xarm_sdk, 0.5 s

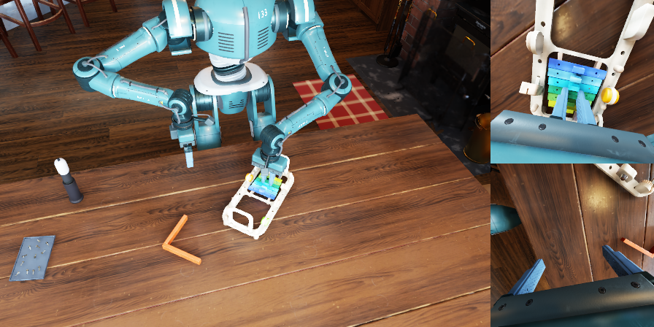R 338 -256 151, 0 0 -100, 100 0 0, 110. L 448 3 48, 0 0 -100, -69 -72 0, 17. Base. Camera 1286 -341 1074, -66 20 -72, 27 96 2
right.set_servo_cartesian([337.8, -255.6, 150.6, 180.0, -0.1, 89.8])
right.set_gripper_position(847)
left.set_servo_cartesian([447.9, 3.1, 47.6, 179.9, 0.0, -43.5])
left.set_gripper_position(129)
base.move(0.0, 0.0, 0.0)

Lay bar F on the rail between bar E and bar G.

right.set_servo_cartesian([337.8, -255.5, 166.8, 180.0, -0.1, 89.8])
left.set_servo_cartesian([447.9, 3.1, 47.6, 179.8, 0.0, -43.5])
left.set_gripper_position(229)
base.move(0.0, 0.2, 0.0)
